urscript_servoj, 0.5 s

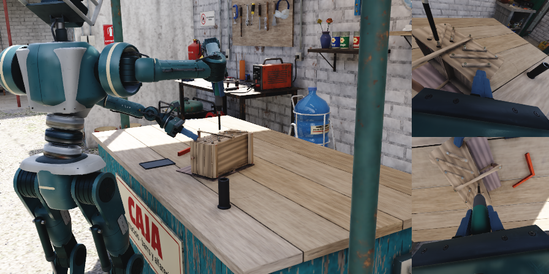R joints 84 52 -70 78 -105 99 -122, 557 -379 336, 14 -9 -99, 58 82 0, 32. L joints 66 -12 -102 62 -94 12 -17, 421 -312 169, 12 -88 -47, -99 -13 -1, 0. Torso joints 469. Base. Camera -1197 -972 599, 91 34 -24, 35 -94 -3
servoj([1.4673, 0.9086, -1.2191, 1.3663, -1.8403, 1.7291, -2.1233]) # right
rq_move(181) # right
servoj([1.1458, -0.2058, -1.7732, 1.0758, -1.6343, 0.2118, -0.2923]) # left
rq_move(255) # left
set_torso([0.469])
set_base([0.000, 0.000, 0.0000])

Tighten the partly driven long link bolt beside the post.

servoj([1.4540, 0.9115, -1.2211, 1.3709, -1.8424, 1.7138, -2.1203]) # right
rq_move(255) # right
servoj([1.1448, -0.2074, -1.7735, 1.0723, -1.6318, 0.2144, -0.2955]) # left
set_base([0.000, 0.000, 0.0001])
